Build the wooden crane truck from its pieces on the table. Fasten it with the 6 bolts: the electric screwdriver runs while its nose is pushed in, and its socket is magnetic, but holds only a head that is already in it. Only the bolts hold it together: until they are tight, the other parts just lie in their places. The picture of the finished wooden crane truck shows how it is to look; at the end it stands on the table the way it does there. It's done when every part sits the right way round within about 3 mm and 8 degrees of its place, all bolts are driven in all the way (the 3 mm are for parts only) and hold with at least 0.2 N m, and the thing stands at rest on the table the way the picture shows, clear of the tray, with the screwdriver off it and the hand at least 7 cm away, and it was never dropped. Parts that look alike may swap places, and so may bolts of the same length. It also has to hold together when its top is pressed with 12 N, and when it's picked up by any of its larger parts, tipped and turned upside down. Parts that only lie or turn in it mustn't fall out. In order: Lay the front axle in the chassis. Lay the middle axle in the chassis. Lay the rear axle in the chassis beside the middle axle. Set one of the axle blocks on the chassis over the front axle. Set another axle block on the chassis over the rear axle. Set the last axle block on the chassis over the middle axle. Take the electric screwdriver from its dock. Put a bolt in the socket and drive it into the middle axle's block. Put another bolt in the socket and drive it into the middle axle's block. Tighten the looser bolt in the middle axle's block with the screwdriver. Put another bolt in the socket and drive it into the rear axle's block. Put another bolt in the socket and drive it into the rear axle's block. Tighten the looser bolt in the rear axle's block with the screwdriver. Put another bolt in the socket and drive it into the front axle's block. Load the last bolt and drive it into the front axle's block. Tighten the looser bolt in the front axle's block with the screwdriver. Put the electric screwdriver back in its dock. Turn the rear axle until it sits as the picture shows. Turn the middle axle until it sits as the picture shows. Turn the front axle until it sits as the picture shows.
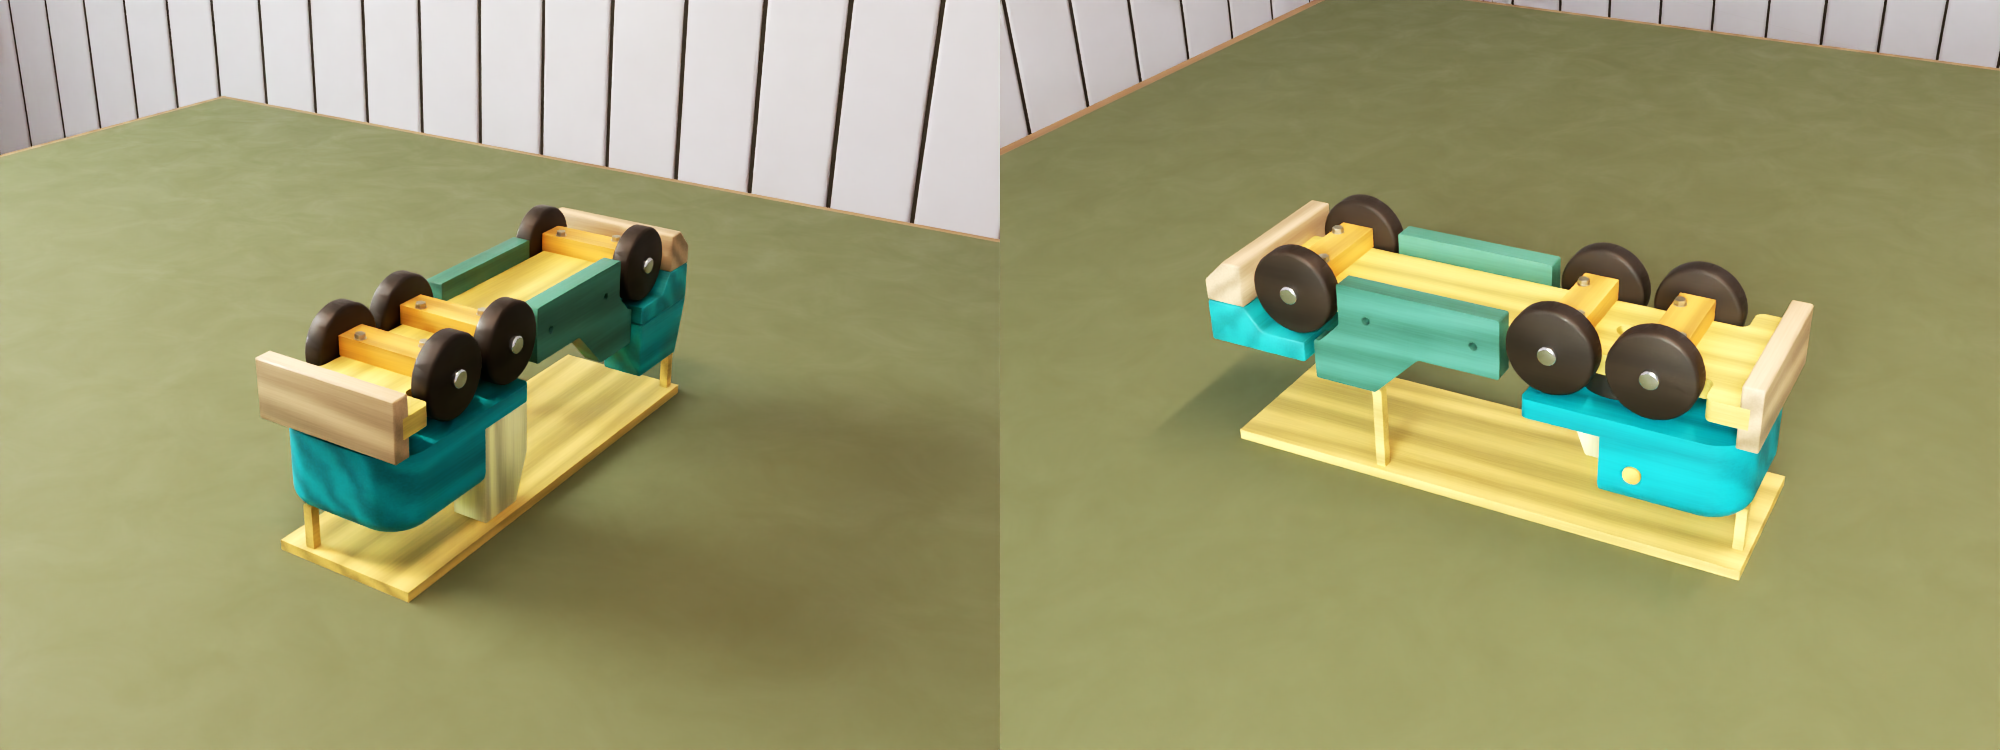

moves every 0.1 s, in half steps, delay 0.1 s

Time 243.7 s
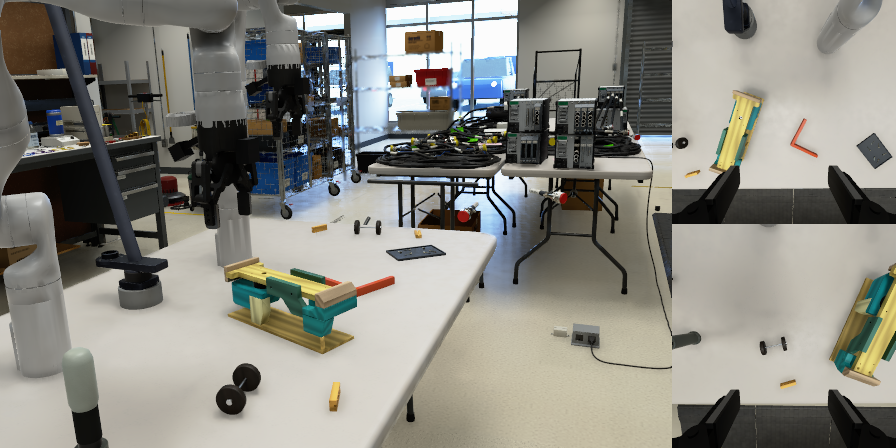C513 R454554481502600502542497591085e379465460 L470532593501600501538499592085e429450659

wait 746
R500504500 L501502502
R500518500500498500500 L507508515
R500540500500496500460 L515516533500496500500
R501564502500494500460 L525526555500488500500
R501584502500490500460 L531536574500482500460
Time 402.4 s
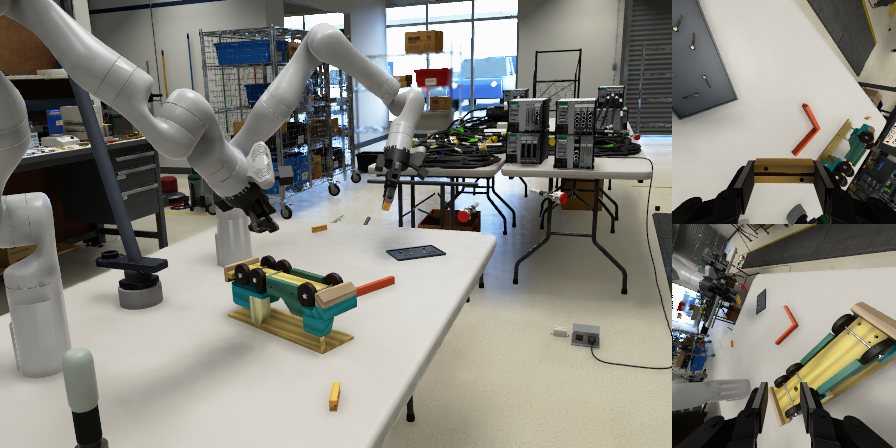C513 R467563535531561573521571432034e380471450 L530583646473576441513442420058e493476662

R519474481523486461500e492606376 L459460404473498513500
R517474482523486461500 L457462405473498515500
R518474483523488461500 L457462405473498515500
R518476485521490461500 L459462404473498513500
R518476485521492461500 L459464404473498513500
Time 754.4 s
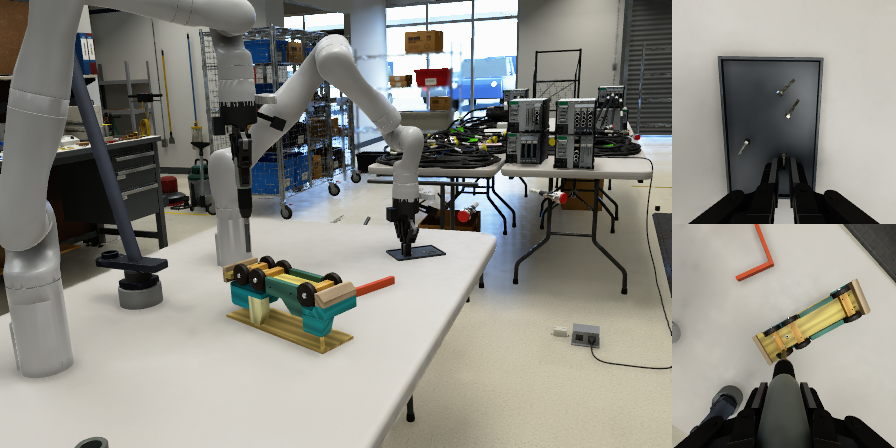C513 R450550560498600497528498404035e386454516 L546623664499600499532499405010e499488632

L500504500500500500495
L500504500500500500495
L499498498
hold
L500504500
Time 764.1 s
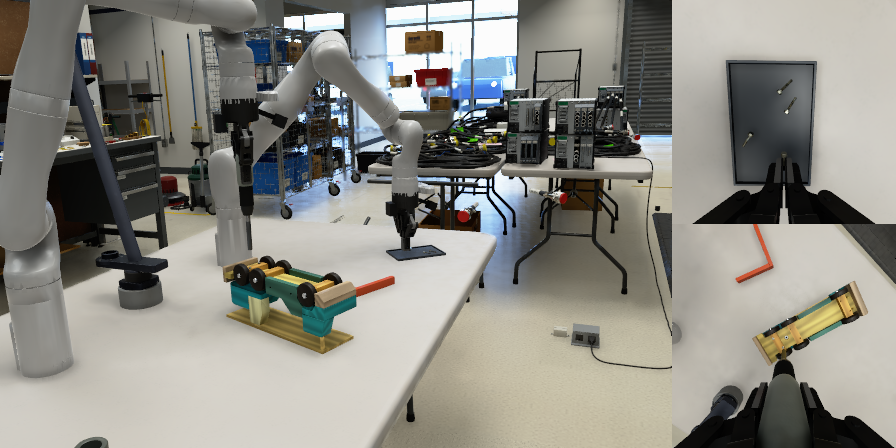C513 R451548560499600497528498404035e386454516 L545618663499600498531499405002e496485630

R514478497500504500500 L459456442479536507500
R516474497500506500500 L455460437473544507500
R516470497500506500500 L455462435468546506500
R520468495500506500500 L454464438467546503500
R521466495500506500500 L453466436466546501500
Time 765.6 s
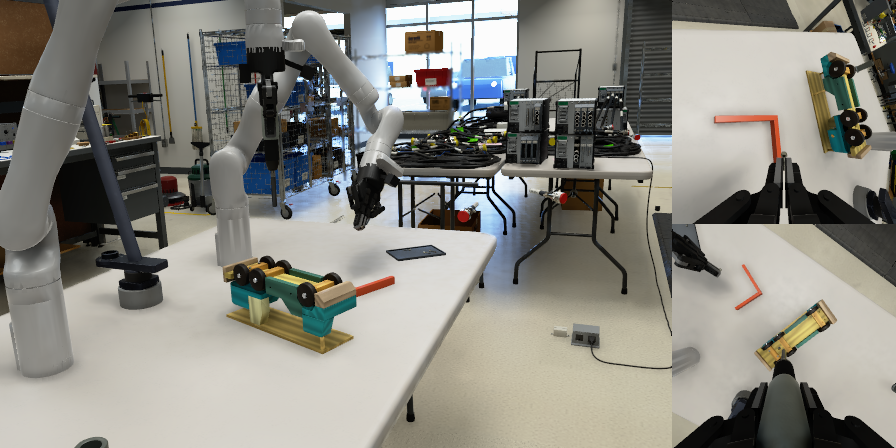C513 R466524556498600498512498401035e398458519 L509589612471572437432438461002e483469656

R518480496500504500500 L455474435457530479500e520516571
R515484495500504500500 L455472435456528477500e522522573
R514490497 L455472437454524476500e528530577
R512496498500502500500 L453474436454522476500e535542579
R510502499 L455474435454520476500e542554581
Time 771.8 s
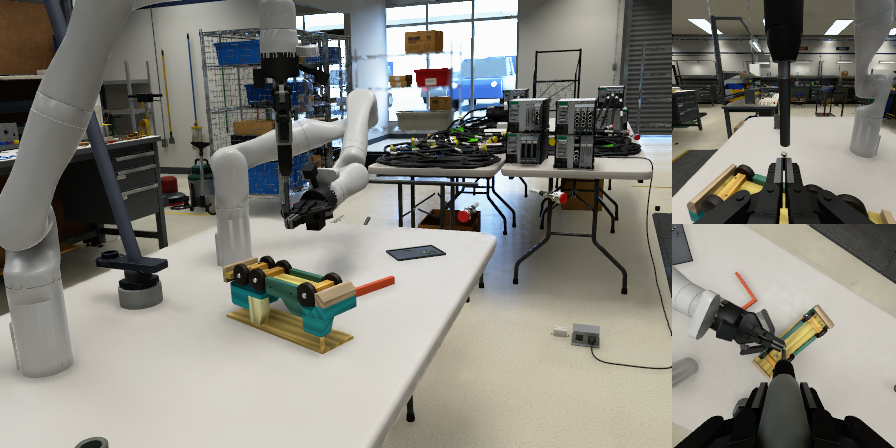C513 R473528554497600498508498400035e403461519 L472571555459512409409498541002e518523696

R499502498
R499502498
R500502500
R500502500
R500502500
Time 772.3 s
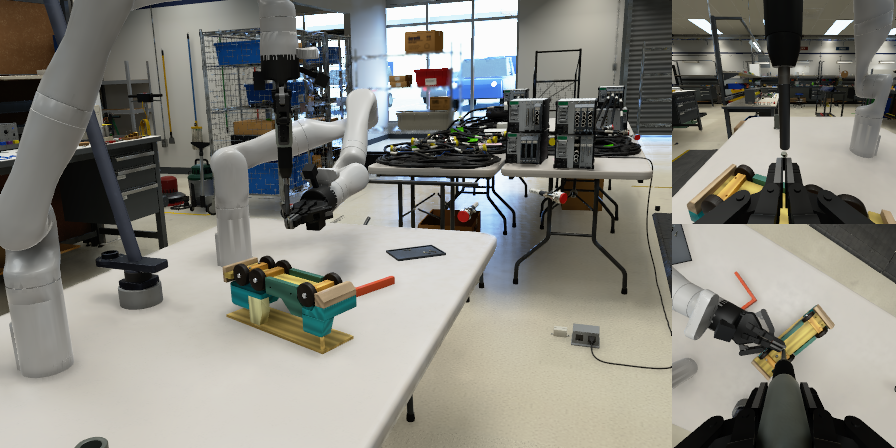C513 R473529554497600498508498400035e403460519 L472571555459512409409498541002e518523696

R500502500
R500502500
R500502500
R502502499
R500502500
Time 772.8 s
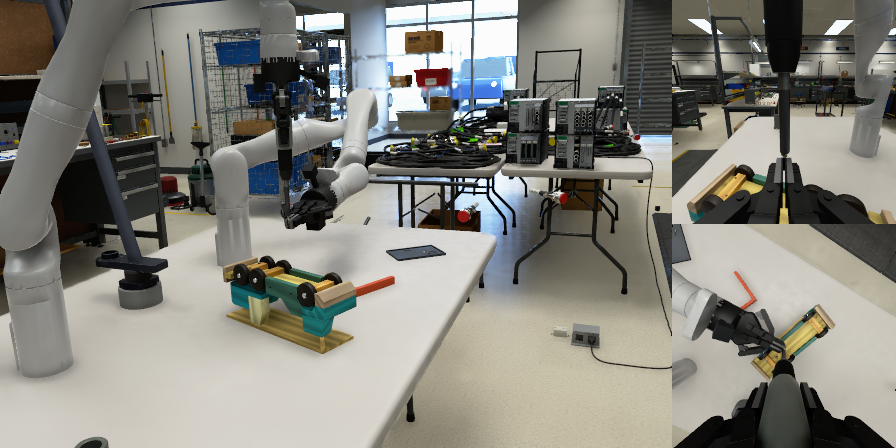C513 R473530554497600498508498400035e403460519 L472571555459512409409498541002e518523696

R500502500
R500502500
R500502500 L500498500
R500504500
R500502500
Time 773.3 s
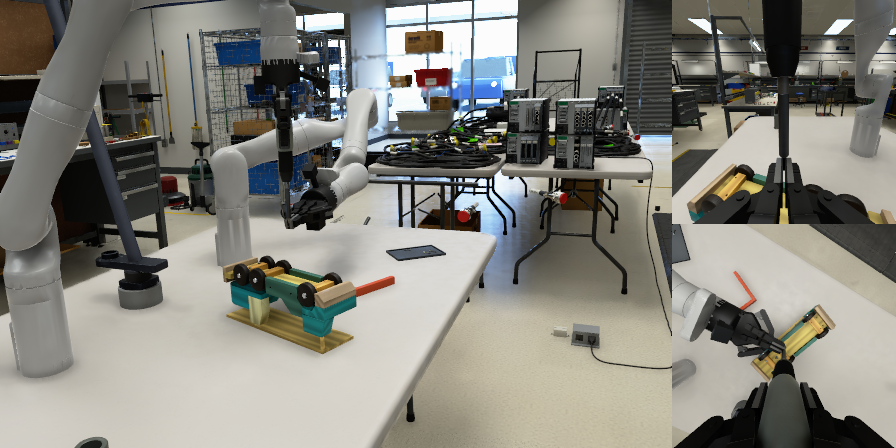C513 R473531554498600498508498400035e403460519 L472571555459512409409498541002e518523696

R500504500
hold
hold
hold
hold
hold
R500502500
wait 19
L500500500500500500508
hold
hold
hold
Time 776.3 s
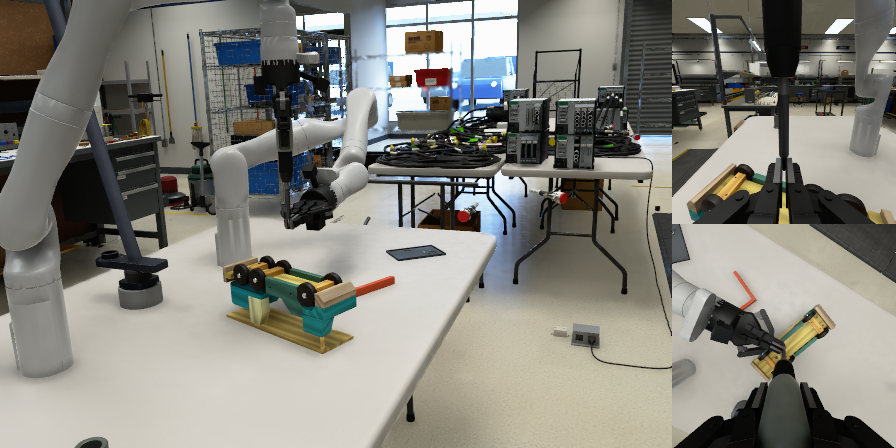C513 R473531554497600498508498400035e403460519 L472571555459512410409498541014e518523695

hold
hold
hold
L500500500
hold
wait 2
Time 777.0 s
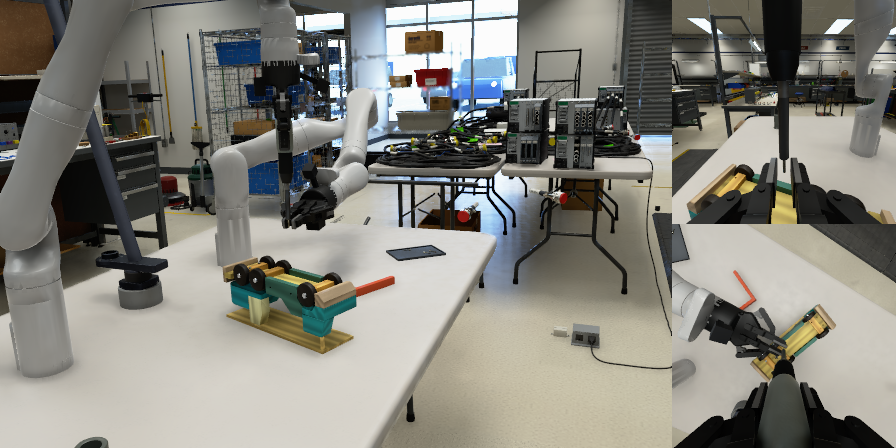C513 R473531554497600498508498400035e403460519 L472571555459512410409498541014e518523696

hold
hold
hold
hold
hold
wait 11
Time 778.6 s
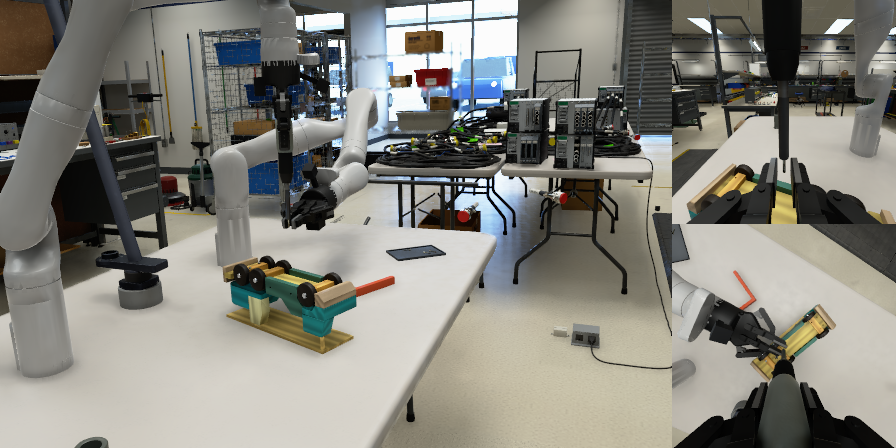C513 R473531554497600498508498400035e403460519 L472571555459513410409498541014e518523696

hold
hold
hold
hold
hold
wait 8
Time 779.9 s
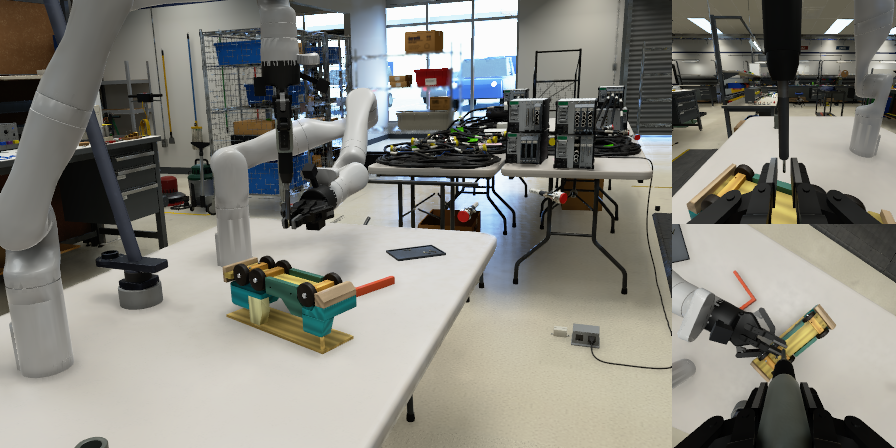C513 R473531554497600498508498400035e403460519 L472571555459513410409498541014e518523696

hold
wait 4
L501500504
L508498518
L517496537
L529498554503498503500
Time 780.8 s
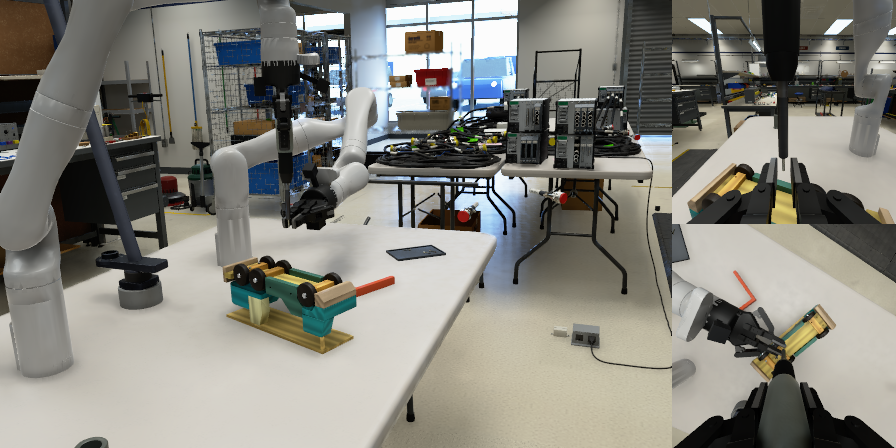C513 R473531554497600498508498400035e403460519 L474571558459512409409498541014e515520699

L538500561510498511500e460432524
L544506561521494525500e451396493
L540508556531492536495e447376457
R496502499 L537508547532490540500e450388441
R489508498 L532506538529488537500
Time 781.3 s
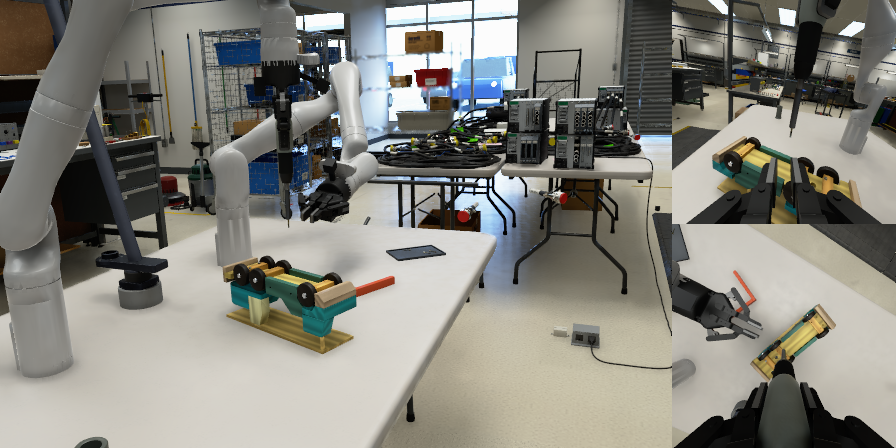C513 R473531554497600498508498400035e403460519 L484572573461521410410473533014e503495695

R484512495 L527508531528488533500
R477514493 L527508531530488532500
R468518492 L527508531528486533500
R461522492 L526508533528486533500
R465528491 L528510533528484533500
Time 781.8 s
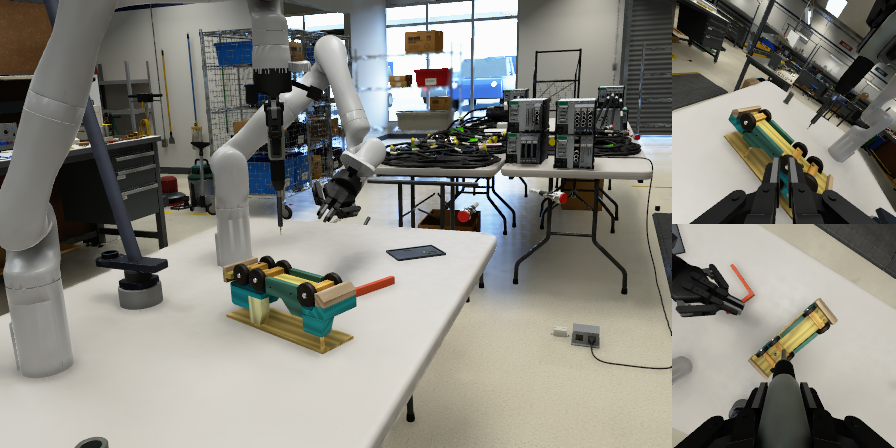C513 R468536553497600498508498400035e397458517 L491574581464531412419443513008e496485691

R470536491 L528508533528482533500
R472542493 L528510533528482533500
R480538496 L528510533527480531500
R491530499 L528510533527478531500
R496526499 L530508532527478531500
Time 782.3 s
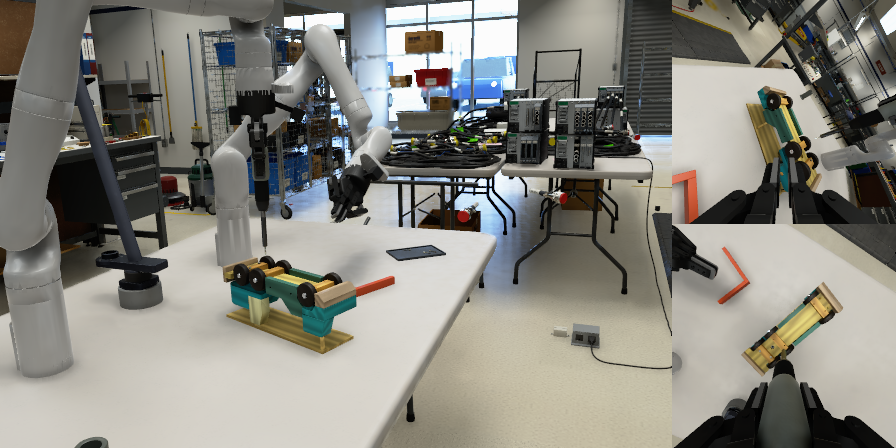C513 R460546551497600498508498400035e390455515 L499578591468544416443420480008e489475684

R497524499 L530508534527476531500
R500520500 L530510534527476531500
R502516499 L531510536527474531500
R500508500 L530510534527472531500
L530510534527472529500
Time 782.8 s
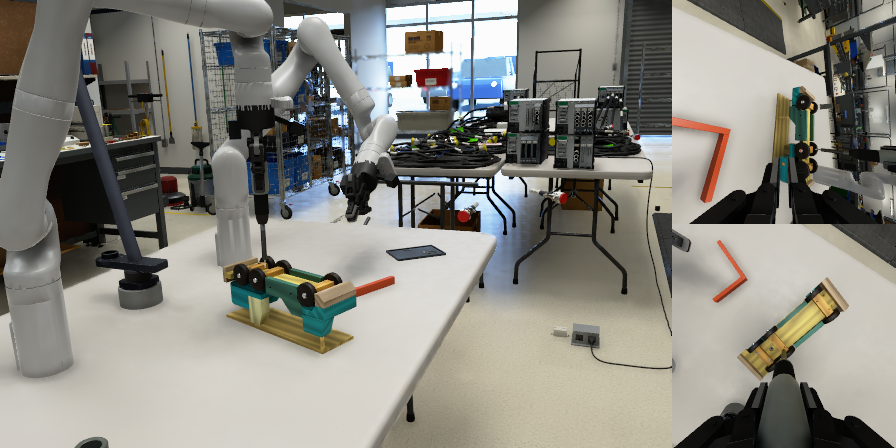C513 R460552551497600498508498400035e391455515 L508581601472556422476417449008e485471678

L532512533525470530500
L531512536525468530500e495490466
L532512538527466529500e493488448
L534510537527464529500e493490435
L537514540529460530500e499496429
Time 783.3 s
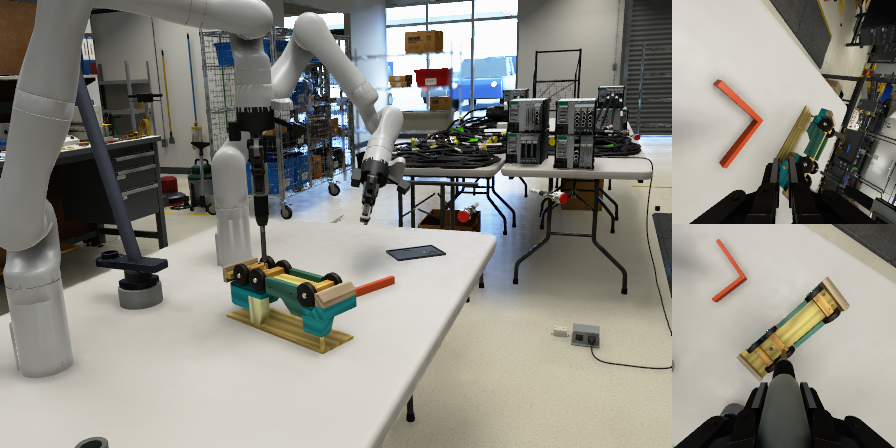C513 R459552551497600498508498400035e391455515 L515584609477565428512428431008e483469670

L537514542529458530500e500500430
L534512539527458529500
L534512537524458526500e501502466
L531514536523458524500
L531514536522458522500
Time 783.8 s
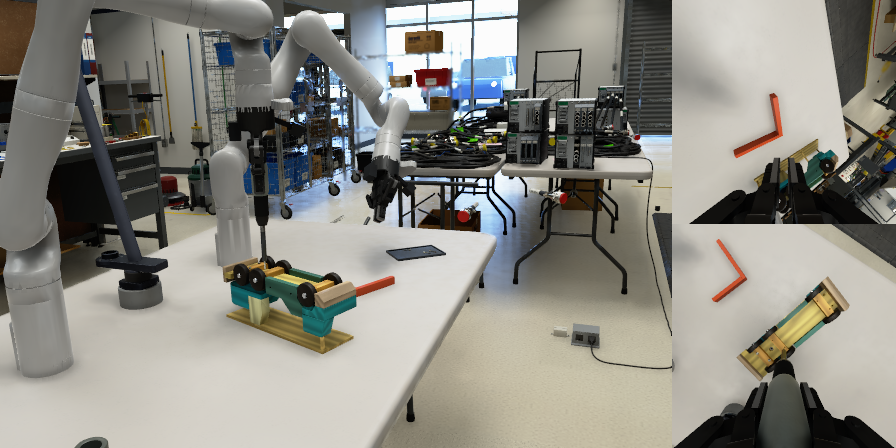C513 R459552551497600498508498400035e391455515 L526588622484577438560458432008e483469655

L532514538522458522500
L534514537522458520500
L534512537521456518500
L532512538519454519500
L532512540519454519500
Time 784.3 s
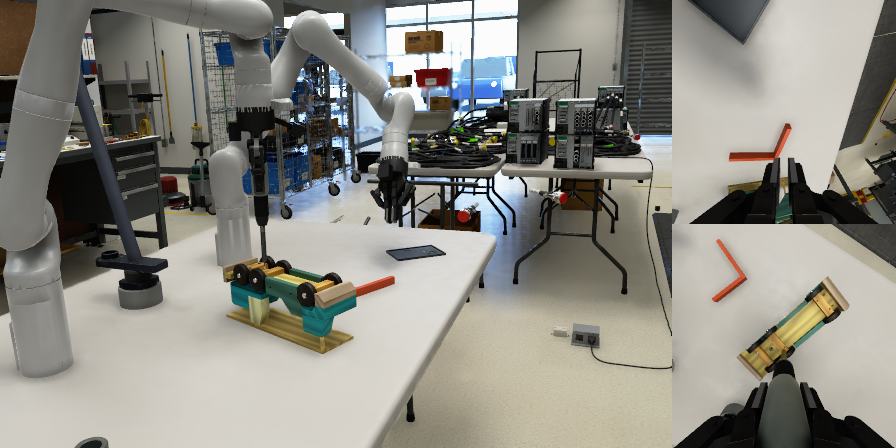C513 R459552551497600498508498400035e391455515 L534591632491586450589484457008e485470650

L532514540518452517500
L534514537520450514500
L534514539519450513500
L534516539517450513500
L537514540516448511500
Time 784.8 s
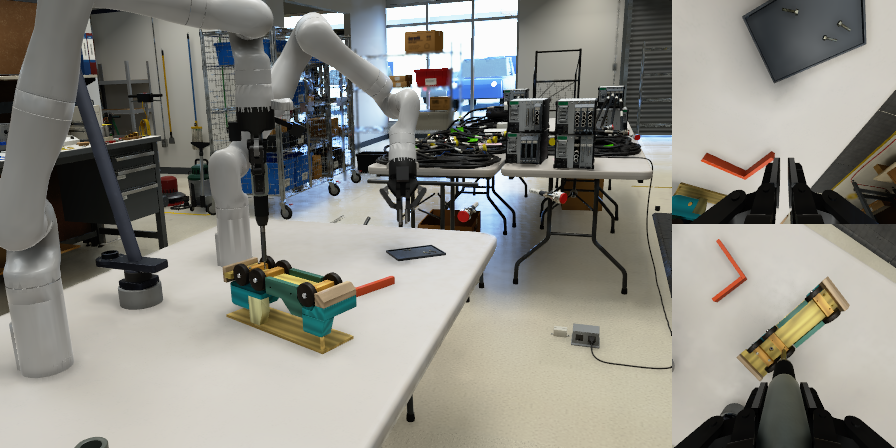C513 R459552551497600498508498400035e391455515 L543595643498593462600502500008e488474644

L534516539516446509500
L534516539515446508500
L535516541515446508500
L536518538513446506500e519528464
L536518538512444504500
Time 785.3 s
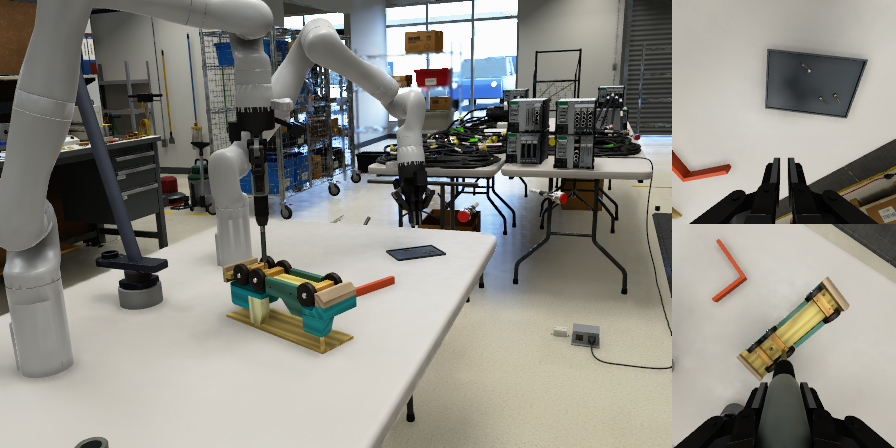C513 R459552551497600498508498400035e391455515 L552599654505597477587507549008e492480636

L537522540513444502500
L540522543513444500500
L541528547510448499500
L541534545506462500500
L534538537504478499500
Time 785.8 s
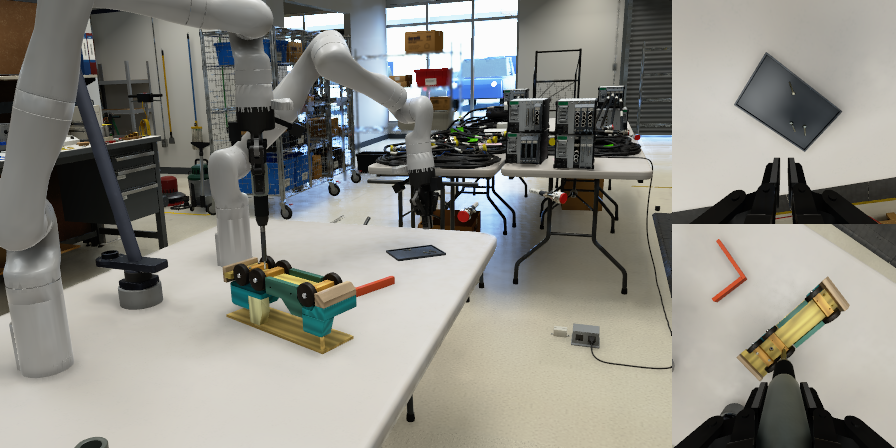C513 R459552551497600498508498400035e391455515 L562605665512599491553501585008e500490630

L518540523
L506532504501498497500
L500518500
L498506501
L500500500500500500500
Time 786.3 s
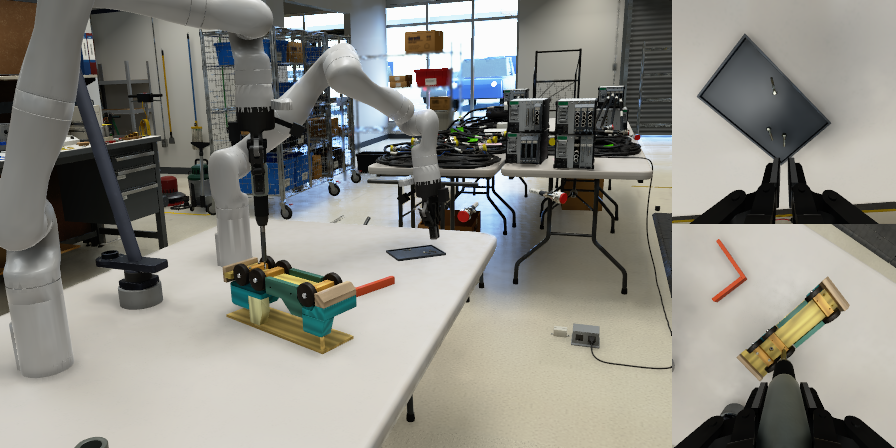C513 R459552551497600498508498400035e391455515 L566613669513599494547500588008e503494631

hold
hold
hold
hold
hold
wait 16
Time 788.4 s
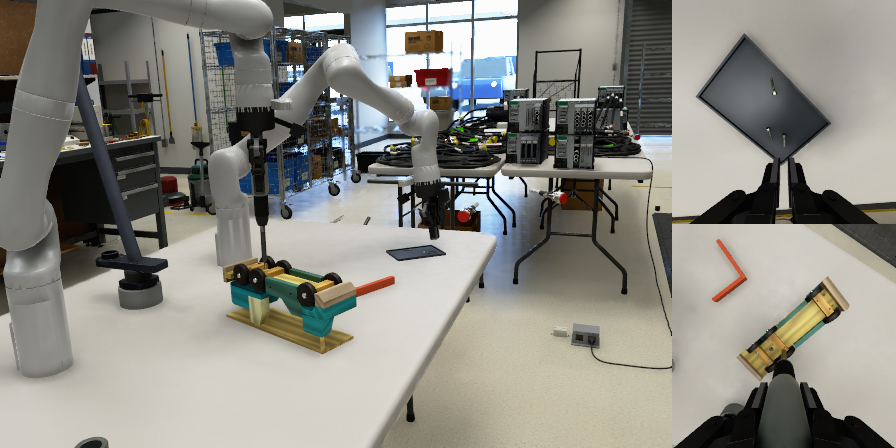C513 R459552551497600498508498400035e391455515 L565613669513599494547500588008e504494631

hold
hold
hold
hold
hold
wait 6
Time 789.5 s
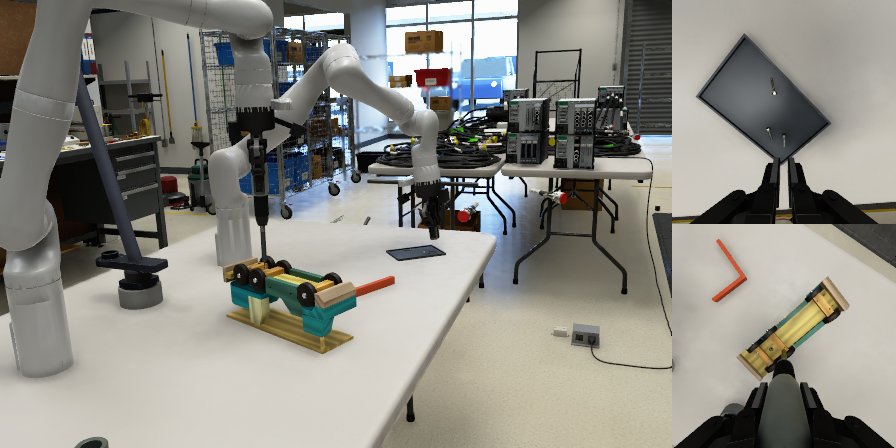C513 R459552551497600498508498400035e391455515 L565613669513599494547500588008e504494631

hold
hold
hold
hold
hold
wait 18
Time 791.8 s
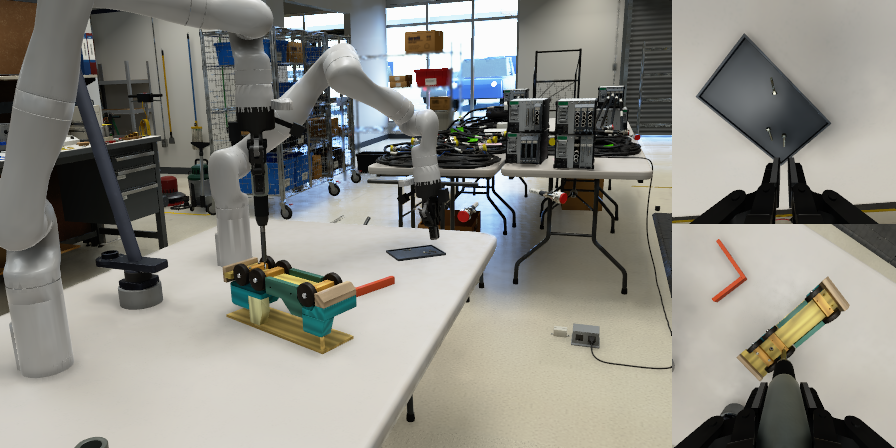C513 R459552551497600498508498400035e391455515 L565613669513599494547500588008e504494631

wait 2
R500500500
R502502499
R502506499
R504508499
R503508497
R503506497
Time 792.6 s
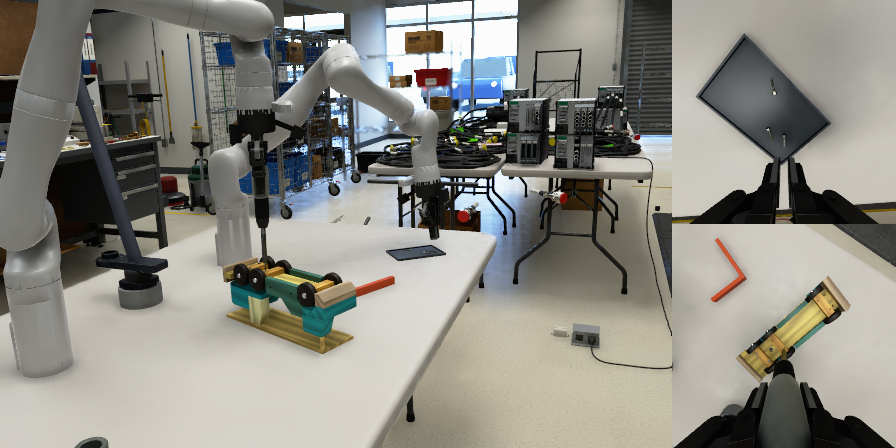C513 R460554551497600498508498400035e392455515 L565613669513599494547500588008e504494631

R501506497
hold
R500502500
hold
hold
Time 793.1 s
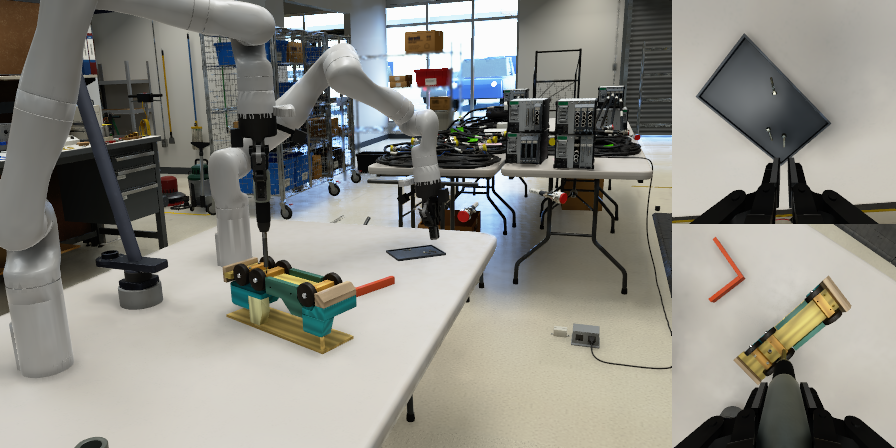C513 R460555550497600498508498400035e392456515 L565613669513599494547500588008e504494631

hold
hold
hold
hold
hold
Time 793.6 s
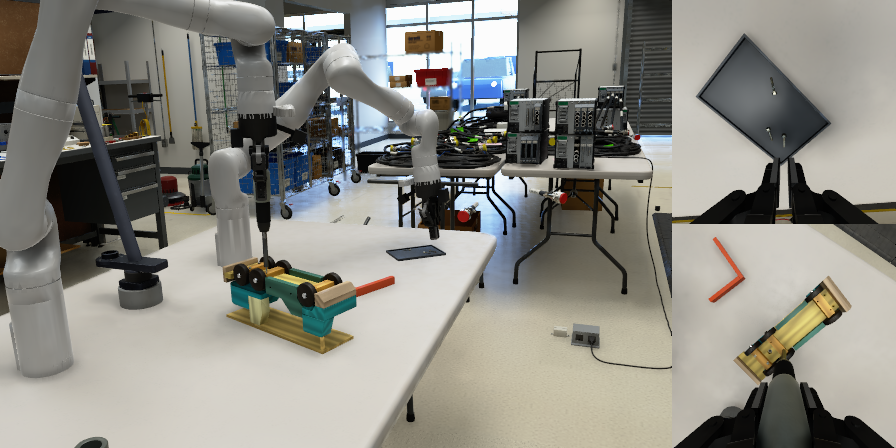C513 R460556550497600498508498400035e392456515 L565613669513599494547500588008e504494631

hold
hold
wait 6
R499500503
R497504503
hold
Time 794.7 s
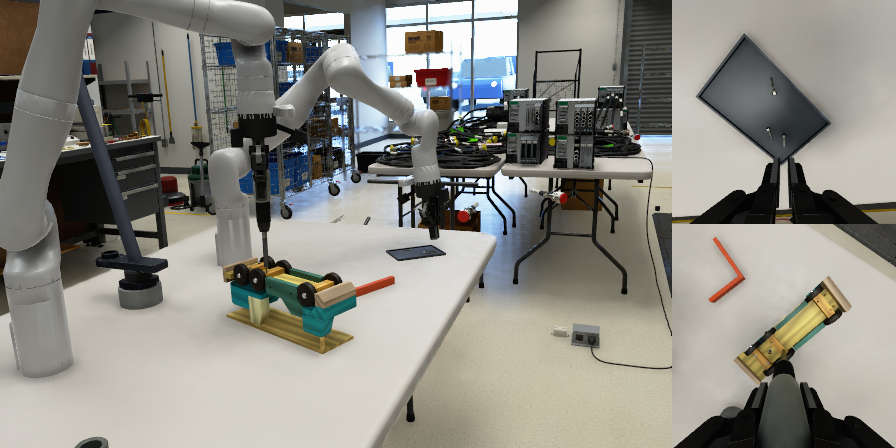C513 R460556551497600498508498400035e392456515 L565613669513599494547500588008e504494631

hold
hold
hold
hold
hold
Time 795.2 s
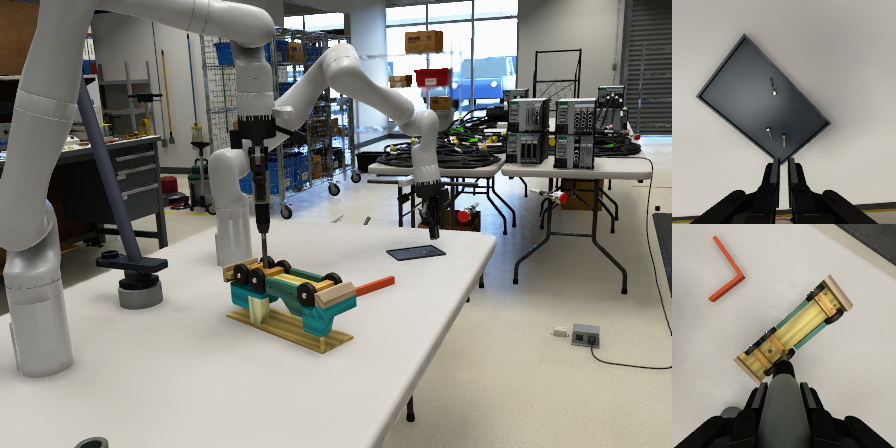C513 R460556551497600498508498400035e392456515 L565613669513599494547500588008e504494631

hold
hold
hold
hold
hold
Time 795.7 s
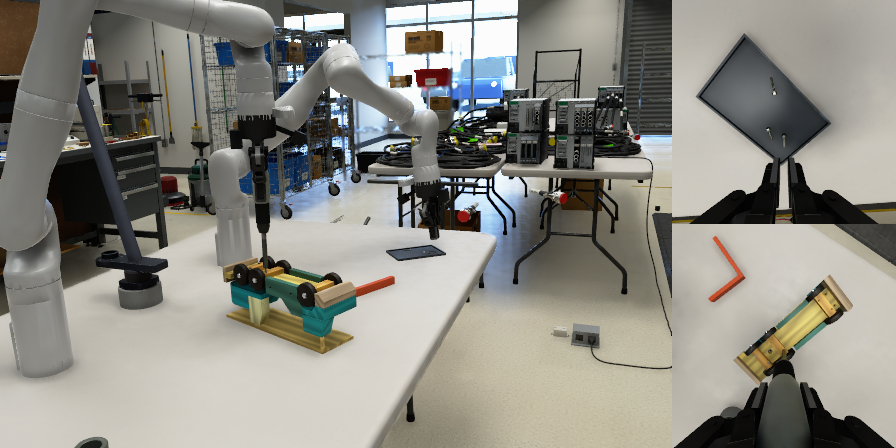C513 R460556551497600498508498400035e392456515 L565613669513599494547500588008e504494631

hold
hold
R500500500
R500502500
R500504500
R500504500
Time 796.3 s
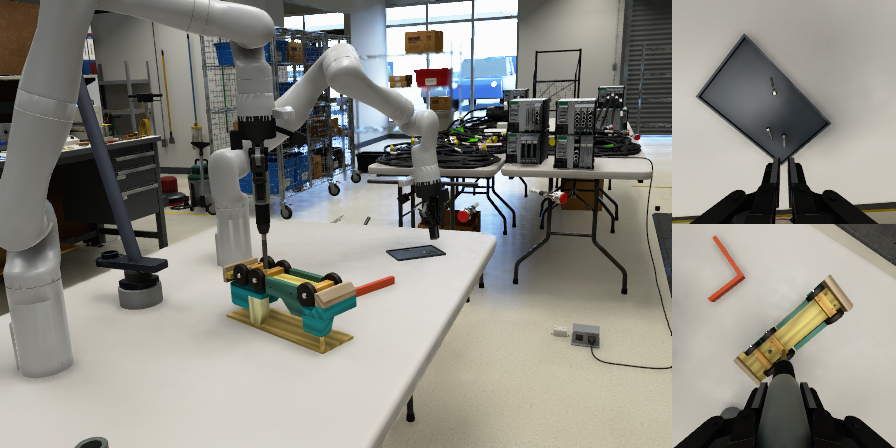C513 R460557551497600498508498400035e392456515 L565613669513599494547500588008e504494631

R500502500
R500502500
R500502500
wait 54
R499504498
R499504496
R498502494
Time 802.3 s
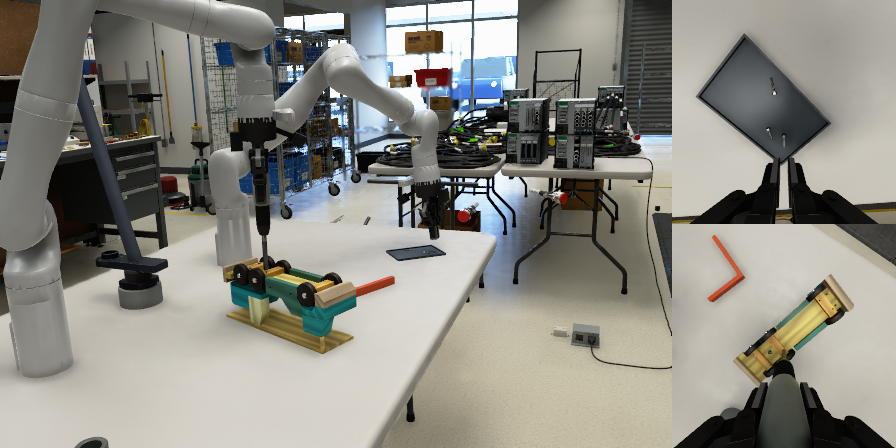C513 R460558551497600498508498400035e392456515 L565613669513599494547500588008e504494631

hold
hold
hold
hold
hold
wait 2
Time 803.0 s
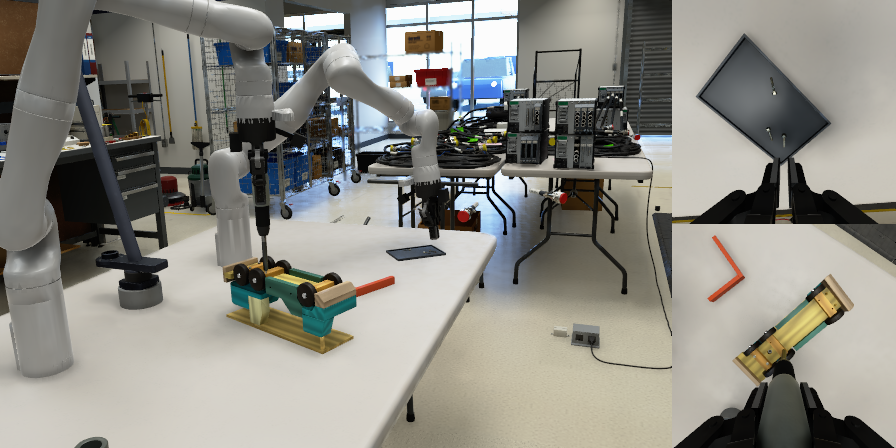C513 R460557550498600499508499400035e392455515 L565613669513599494547500588008e504494631

hold
hold
hold
hold
hold
hold
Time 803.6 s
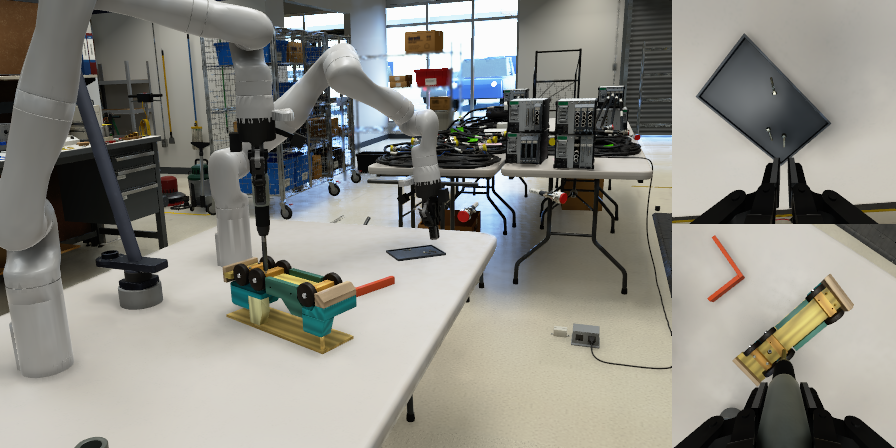C513 R460557550498600499508499400035e392455515 L565613669513599494547500588008e504494631

hold
hold
hold
hold
hold
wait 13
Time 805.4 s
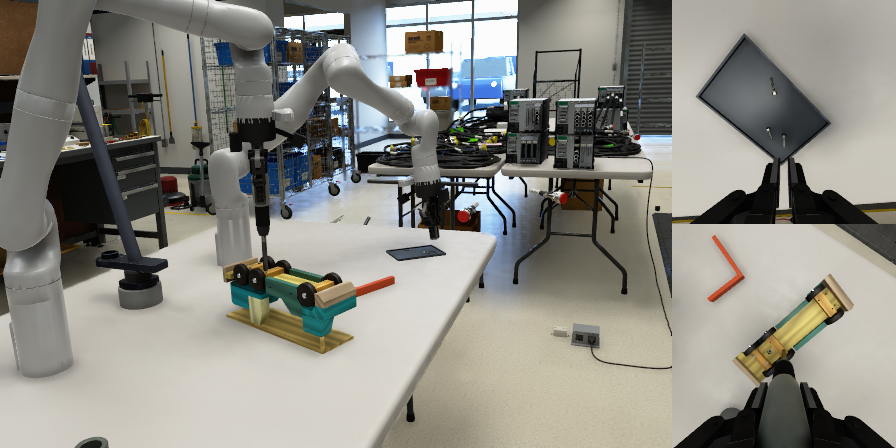C513 R460557550498600499508499400035e392455515 L565613669513599494547500588008e504494631

hold
hold
hold
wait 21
R498502501
R499502504
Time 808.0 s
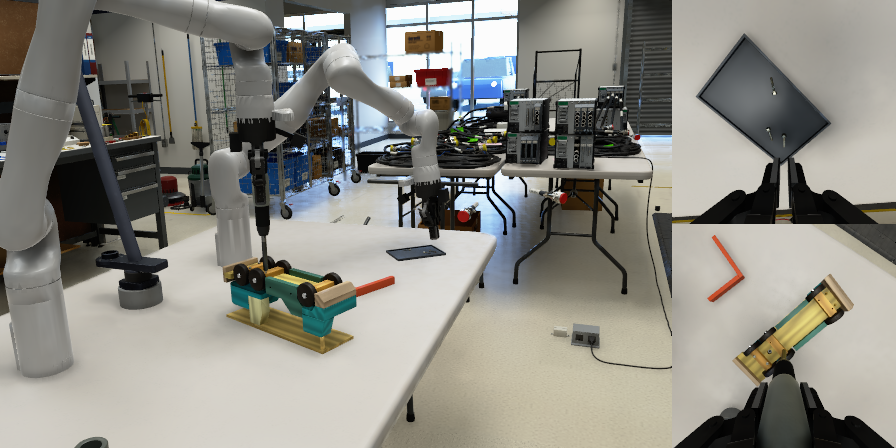C513 R460557550498600498508499400035e392455515 L565613669513599494547500588008e504494631

R501502508
hold
R499502504500500500500
hold
hold
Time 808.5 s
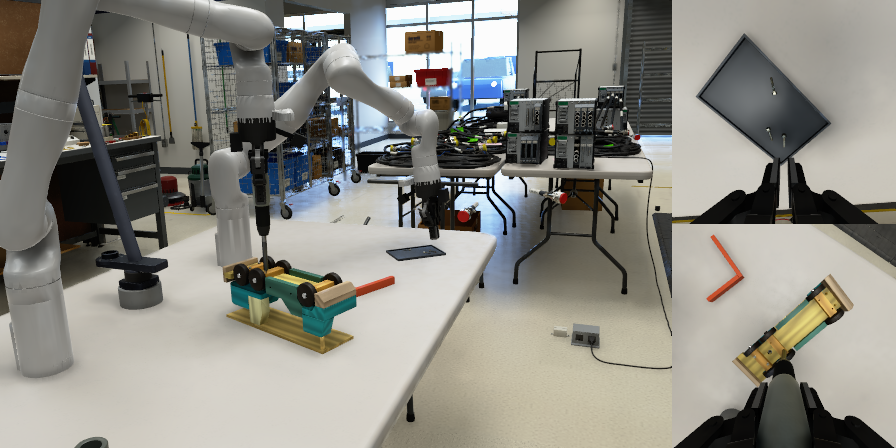C513 R460558551498600497507497400035e392456515 L565613669513599494547500588008e504494631

hold
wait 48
R501504502
R501508502
hold
R501508502
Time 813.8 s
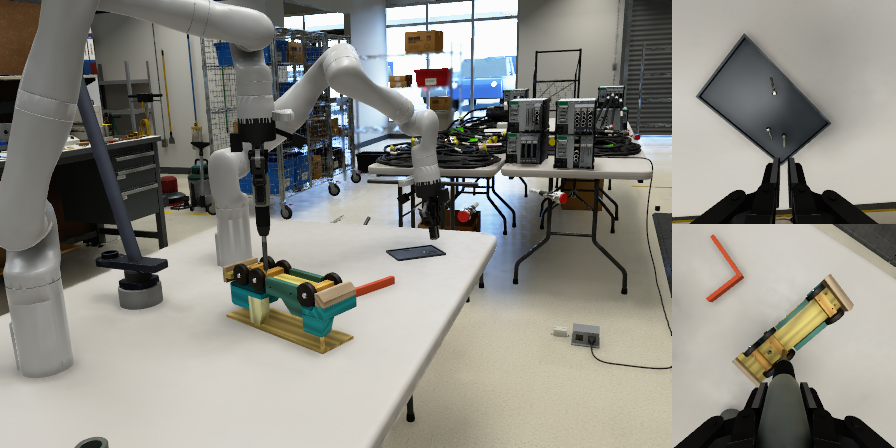C513 R460558551498600497507497400035e392456515 L565613669513599494547500588008e504494631

hold
hold
hold
R500508500
hold
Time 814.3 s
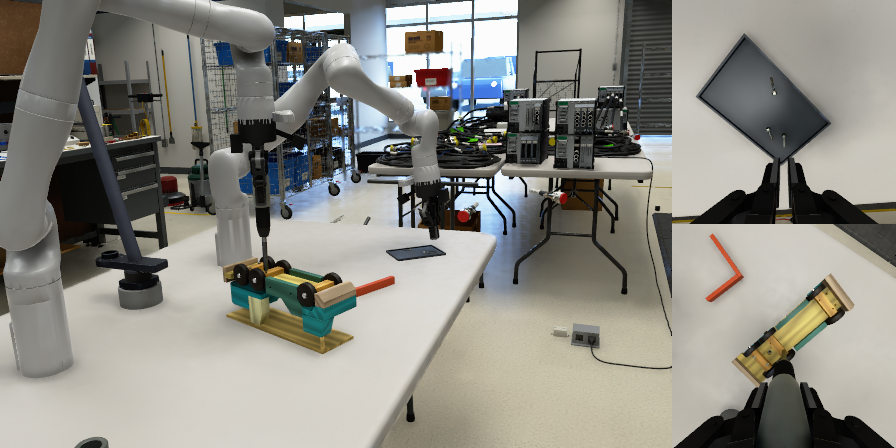C513 R460558551498600497507497400035e393456516 L565613669513599494547500588008e504494631

hold
hold
hold
hold
hold
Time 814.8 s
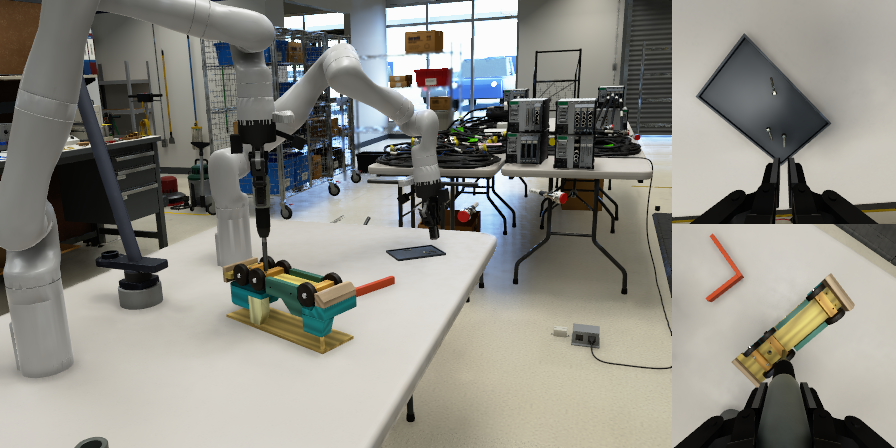C513 R460559551498600497507497400035e393456515 L565613669513599494547500588008e504494631

hold
hold
hold
hold
hold
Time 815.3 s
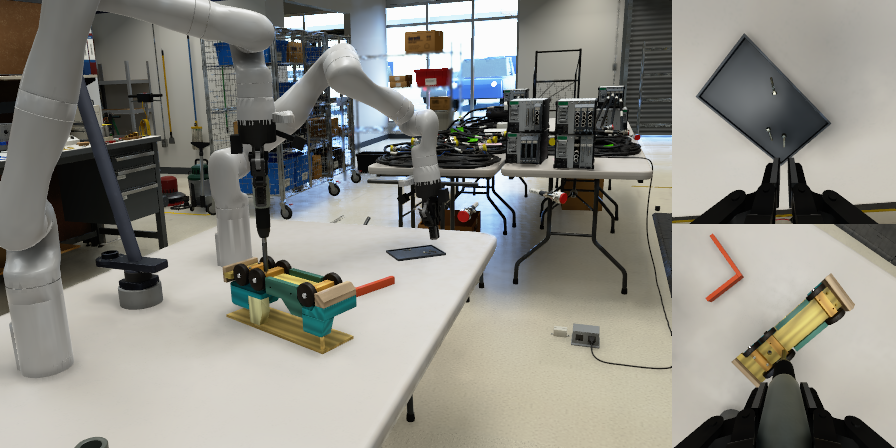C513 R460559551498600497507497400035e393456515 L565613669513599494547500588008e504494631

hold
hold
hold
hold
hold
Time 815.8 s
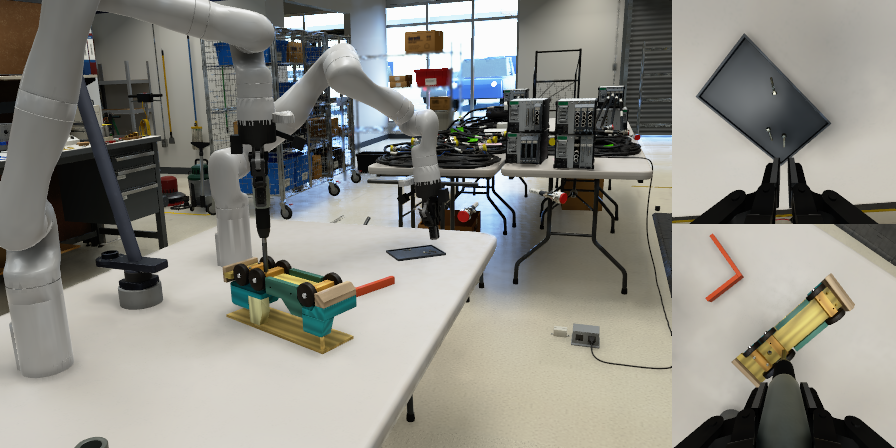C513 R460559551498600497507497400035e393456515 L565613669513599494547500588008e504494631

hold
hold
hold
hold
hold
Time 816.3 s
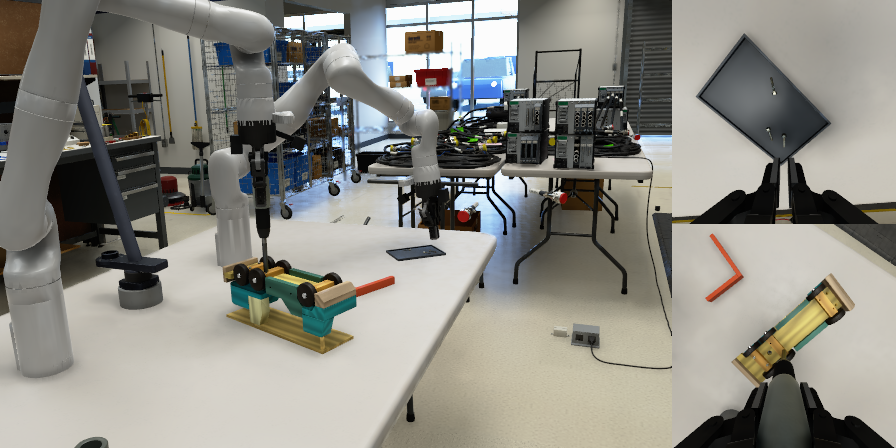C513 R460559551498600497507498400035e393456515 L565613669513599494547500588008e504494631

hold
hold
hold
hold
hold
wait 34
